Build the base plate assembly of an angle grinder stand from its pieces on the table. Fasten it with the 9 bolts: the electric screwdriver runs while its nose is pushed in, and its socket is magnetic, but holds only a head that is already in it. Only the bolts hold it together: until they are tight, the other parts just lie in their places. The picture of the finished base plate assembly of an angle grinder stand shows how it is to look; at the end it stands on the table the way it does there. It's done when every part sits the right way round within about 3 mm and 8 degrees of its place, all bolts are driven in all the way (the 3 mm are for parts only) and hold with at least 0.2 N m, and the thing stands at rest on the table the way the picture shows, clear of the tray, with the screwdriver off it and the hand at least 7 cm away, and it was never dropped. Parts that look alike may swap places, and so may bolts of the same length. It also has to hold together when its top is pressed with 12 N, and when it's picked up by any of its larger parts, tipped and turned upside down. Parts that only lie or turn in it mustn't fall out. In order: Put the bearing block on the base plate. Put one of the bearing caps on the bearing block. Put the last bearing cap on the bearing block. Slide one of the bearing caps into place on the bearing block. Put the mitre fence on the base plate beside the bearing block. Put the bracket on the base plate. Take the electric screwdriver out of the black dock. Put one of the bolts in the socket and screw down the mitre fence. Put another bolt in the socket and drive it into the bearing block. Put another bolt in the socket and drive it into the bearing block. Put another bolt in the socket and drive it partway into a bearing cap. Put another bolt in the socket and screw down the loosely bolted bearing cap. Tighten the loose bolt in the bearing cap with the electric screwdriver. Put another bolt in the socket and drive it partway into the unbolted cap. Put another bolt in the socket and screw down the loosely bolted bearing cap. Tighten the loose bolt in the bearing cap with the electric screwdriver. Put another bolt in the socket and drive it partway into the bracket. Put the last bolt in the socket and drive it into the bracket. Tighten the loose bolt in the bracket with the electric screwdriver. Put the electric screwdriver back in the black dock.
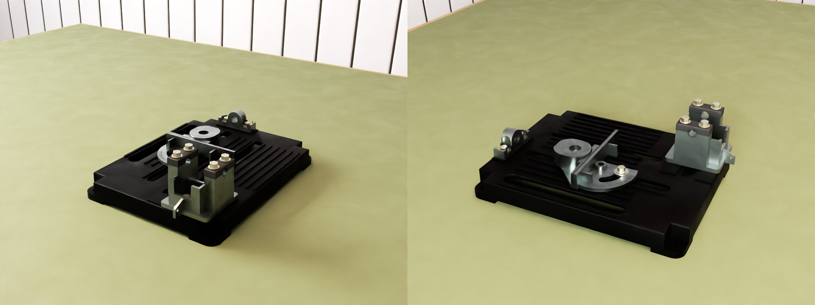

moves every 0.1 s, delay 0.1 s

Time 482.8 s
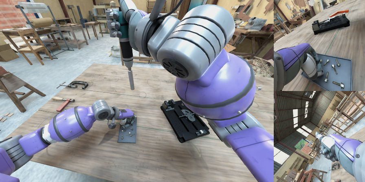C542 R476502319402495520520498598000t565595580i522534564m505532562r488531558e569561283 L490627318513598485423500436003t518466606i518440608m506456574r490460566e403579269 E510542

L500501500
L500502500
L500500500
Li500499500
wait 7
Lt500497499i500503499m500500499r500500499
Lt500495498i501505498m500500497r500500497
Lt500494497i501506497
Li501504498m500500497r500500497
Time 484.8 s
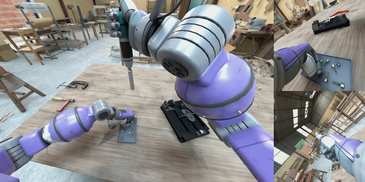C542 R476502319402495520520498598000t565595580i522534564m505532562r488531558e569561283 L490628318513598485423500436000t518460604i519444606m506456568r490460560e403579269 E510542

Lm500500497
Lt501496498i501505498r500499498
Lm500499498r500499498
Lr500499499
Lt500496499r500498499
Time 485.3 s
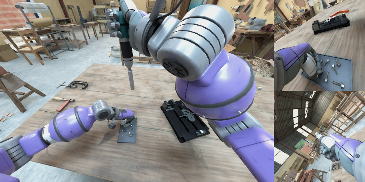C542 R476502319402495520520498598000t565595580i522534564m505532562r488531558e569561283 L490628318513598485423500436000t518460605i519445607m506456564r490458557e403579269 E510542

hold
hold
hold
hold
hold
L500499500t500497499
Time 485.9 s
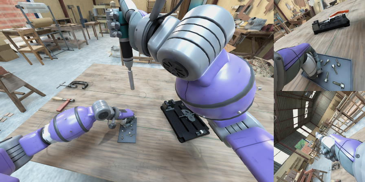C542 R476502319402495520520498598000t565595580i522534564m505532562r488531558e569561283 L490628318513598485423500436000t518460605i519445607m506455563r490456556e403579269 E510542

L500496500i500504498
L500493500t500498499
L500489499
L500487499i501503498
L500487500t500497499i501504498
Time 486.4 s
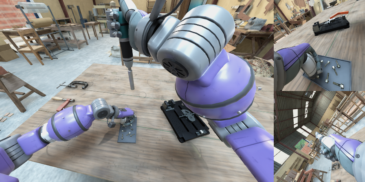C542 R476502319402495520520498598000t565595580i522534564m505532562r488531558e569561283 L490624317513598485424500436000t518460605i519445607m506455563r490456556e402578269 E510542

L500490500
hold
hold
Lr500501501
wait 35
L503496499498499498500t501498499
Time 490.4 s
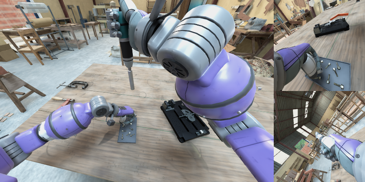C542 R476502319402495520520498598000t565595580i522534564m505532562r488531558e569561283 L490621317513598485423500436000t518460605i519445607m506455563r490457556e402577270 E510542

L507491497496499495500
L512485495493498492500
L516479493489497489500
L517477492488496487500
L516476493487496486500t500497499
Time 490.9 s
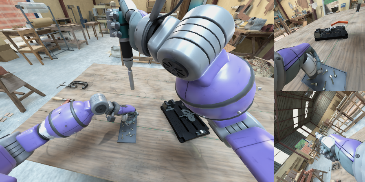C542 R476502319402495520520498598000t565595580i522534564m505532562r488531558e569561283 L495614315524594475426501433000t518460606i519445607m506455563r490457556e403578271 E510542

L515478493487496486500
L514478495487496486500
L512479496487496486500
L510479497488496486500
L509479497488496486500
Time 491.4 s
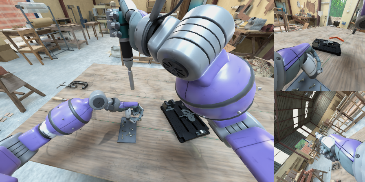C542 R476502319402495520520498598000t565595580i522534564m505532562r488531558e569561283 L504602311549576457431503427000t518460606i519445607m506455563r490457556e404580270 E510542

L508481497488496485500
L506483498488496485500
L503484499488496486500
L502485501488496486500
L500487502489496485500
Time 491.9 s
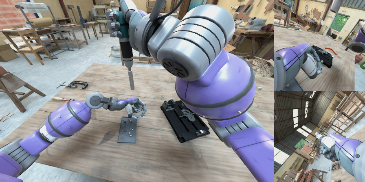C542 R476502319402495520520498598000t565595580i522534564m505532562r488531558e569561283 L508590309569549447438503421000t518460606i519445607m506455563r490457556e406583267 E510542

L498487502489496485500
L495488503489496485500
L493490504489495485500
L491492504489495485500
L488494504489496484500
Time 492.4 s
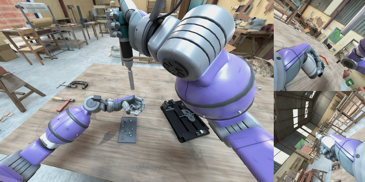C542 R476502319402495520520498598000t565595580i522534564m505532562r488531558e569561283 L507582311583517447445502416000t518460606i519445607m506455563r490457556e408589259 E510542

L486496505490495484500
L485498505490495484500
L483499504491495485500
L484501503492496487500
L489502502494497491500
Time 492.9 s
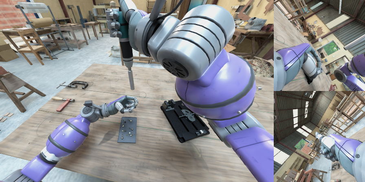C542 R476502319402495520520498598000t565595580i522534564m505532562r488531558e569561283 L500579314587483454454500411000t518460606i519445607m506455563r490457556e413596248 E510542

L494502502497498494500
hold
hold
L500500500
hold
hold
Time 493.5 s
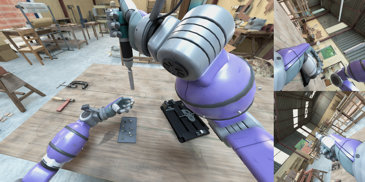C542 R476502319402495520520498598000t565595580i522534564m505532562r488531558e569561283 L496579315587473458456500410000t518460606i519445607m506455563r490457556e416598245 E510542

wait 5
Li501504497
hold
hold
hold
hold
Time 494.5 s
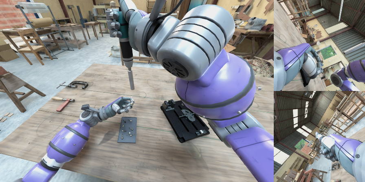C542 R476502319402495520520498598000t565595580i522534564m505532562r488531558e569561283 L496579315587473458456500410000t518460606i520446607m506455563r490457556e415598245 E510542

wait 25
L500499500
L501493499500502499500
L502483499500504497500
L504476499501506495500
L505474498502508494500
L506472498501508494500
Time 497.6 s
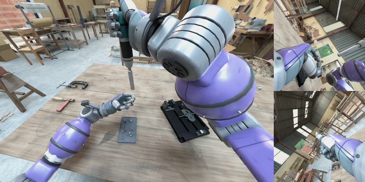C542 R476502319402495520520498598000t565595580i522534564m505532562r488531558e569561283 L497571314582468452450503413000t518460606i520446607m506455563r490457556e416598248 E510542

L505474499501507495500e503497516
L503478498501506496500
L501486499501504497500
L500489500
L500490501
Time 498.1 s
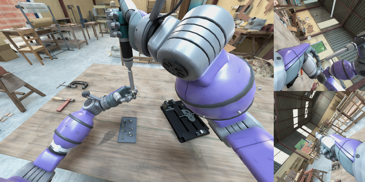C542 R476503316402495520520498598000t565595580i522534564m505532562r488531558e569562279 L499561309574464443442509419000t518460606i520446607m506455563r490457556e418598251 E510542

L500493501
L500497500
Li500504498
hold
hold
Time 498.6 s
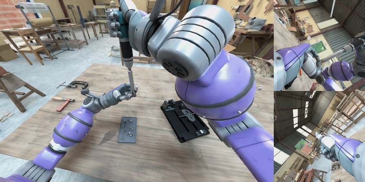C542 R476503316402495520520498598000t565595580i522534564m505532562r488531558e569562279 L499558310574464443442509419000t518460606i519446607m506455563r490457556e418597252 E510542

hold
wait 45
L499500500500500501500
L498500500500498505500
L498499500500497507500
hold
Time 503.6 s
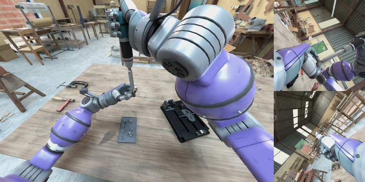C542 R476502319402495520520498598000t565595580i522534564m505532562r488531558e569561283 L498557313576467444443506418000t518460606i519446607m506455563r490457556e416595256 E510542

L499500500500498502500
L500500501
L500499500500498500500
L500499500500498500500
L500499499500498500500
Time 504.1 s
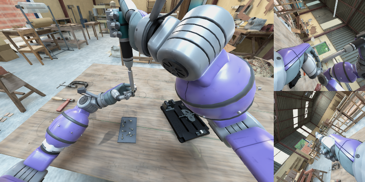C542 R476503316402495520520498598000t565595580i522534564m505532562r488531558e569562279 L498558310579469447446505416000t518460606i519446607m506455563r490457556e413595252 E510542

L500499500500498500500
L500499500500498500500
L500499499500498500500
L499499499
L499499500
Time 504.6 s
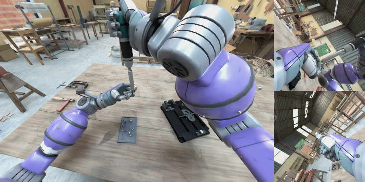C542 R476503316402495520520498598000t565595580i522534563m505532562r488531558e569561279 L498558310581469450449505414000t518460606i519446607m506455563r490457556e413595250 E510542

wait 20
Lt500498499i501502498
Lt500499500i500501500
Lt500501500i500499500
Lt500502500i500498500
Lt500503500i500497500
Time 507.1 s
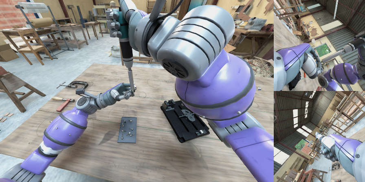C542 R476503316402495520520498598000t565595580i522534563m505532562r488531558e569562279 L498557310581469450449505414000t518461606i519445607m506455563r490457556e412595250 E510542

Lt500505500i499495500m500501502r500501502
Lt500505500i499495500m500501506r500501505
Lm500502507r500501505
Lm500500506r500501505
Lm500500505r500501505
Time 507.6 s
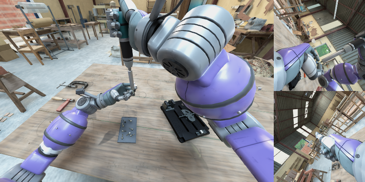C542 R476503316402495520520498598000t565595580i522534563m505532562r488531558e569562279 L498557310581469450449505414004t518467606i518439607m506457569r490459561e412595250 E510542

Lt499501500m500499503
Lm500500502
Lm500500502
hold
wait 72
R504500497
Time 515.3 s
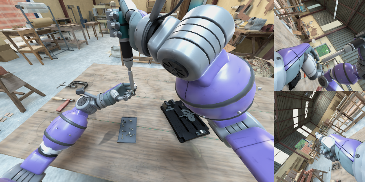C542 R476503316402495520520498598000t565595580i522534563m505532562r488531558e569562279 L498557310581469450449505414005t517468606i518438607m506457574r490460566e412595250 E510542

R511499493
R519500497499500498500
R523503507497499496500
R527507520495499494500 L500500501501500501500
R532513531494498493500e535489487 L498499502502500504500
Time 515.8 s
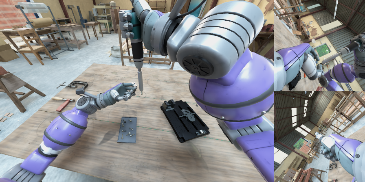C542 R484504317402499519519500598000t565595580i522534563m505532561r488531558e575561277 L498557310581469450449505414005t517468606i518438607m506457574r490460566e412595250 E510542

R538517533494496494500 L497499502504500507500
R542520531494496496500 L497498502505500509500
R545523526495496498500 L497498502505500509500
R545526520497496500500 L496498503506500509500
R545528515499496501500 L496498503506500509500
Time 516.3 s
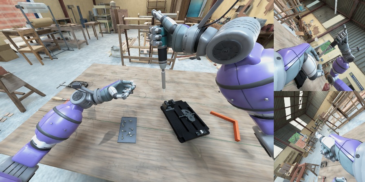C542 R506515332401507512513509599000t565595580i522534563m505532561r488531558e593559267 L497557311584485448448504415005t517468606i518438607m506457574r490460566e407590254 E510542

R546529511501497503500 L496497503506500510500
R546531508502499504500 L497498502506500510500e485483510
R546532507503500504500 L497498502506500509500
R546532505503501505500m500504495 L496498502505500509500
R545532504504502505500 L496498502505500509500
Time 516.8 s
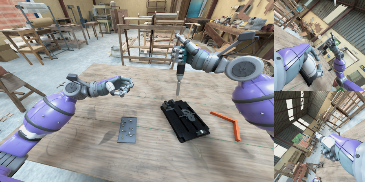C542 R531531340400500510510507599000t565595580i522534563m505532561r488531558e603566254 L495556316585506448448505415005t517468606i518438607m506457574r490460566e401581263 E510542

R545532502505503505500 L496498502506500509500
R545531499506504505500 L497498502506500509500
R542531497506505504500 L497498503506500510500
R534528496505505503500 L497498503505500510500
R523524497503504502500 L496497502505500509500
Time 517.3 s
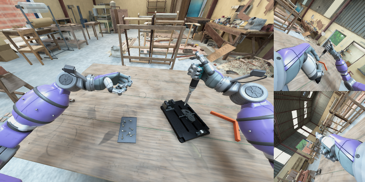C542 R554547340402489516517499599000t565595580i522534563m505532561r488531558e600580240 L493556318582526449447504415005t517468606i518438607m506457574r490460566e396573267 E510542

R512520498502502501500 L497498501506500509500
R505516499 L497498502506500509500
R501515499500500500500 L497498502506500509500
R500512499 L497498502506500509500
L497498502505500510500
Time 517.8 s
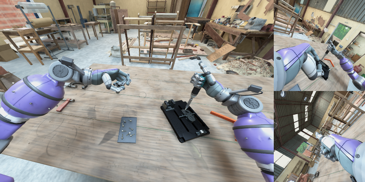C542 R559557339403486519520497598000t565595580i522534563m505532561r488531558e595586236 L491556319577544453446504416005t517468606i518438607m506457574r490460566e393566271 E510542

L497498502505500509500
L498498502505500507500
L499499501503500505500
hold
R500500500
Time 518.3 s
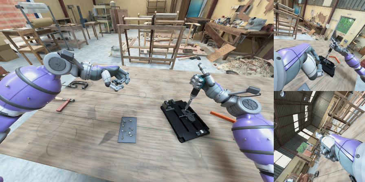C542 R559558339403486519520497598000t565595580i522534563m505532561r488531558e594587235 L490555320570557457446504416005t517468606i518438607m506457574r490460566e393562274 E510542

hold
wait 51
R499500500
R497502499
R496502499
R497501499
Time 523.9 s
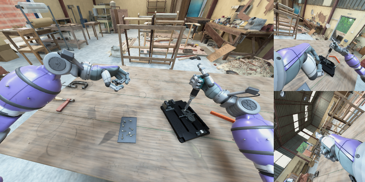C542 R559559339403486519520497598000t565595580i522534563m505532561r488531558e594587235 L490555320570557457446504416005t517468606i518438607m506457574r490460566e393561274 E510542

hold
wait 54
R500500500
R500502500
R500503500
R500503500
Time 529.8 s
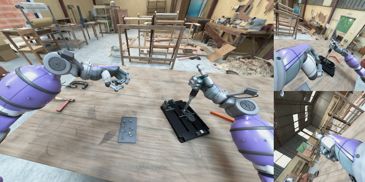C542 R558560339403486519520497598000t565595580i522534563m505532561r488531558e593588235 L490555320570557457446504416005t517468606i518438607m506457574r490460566e393561274 E510542

R500503500
R500503500
R500504500
R500504500
R500503499
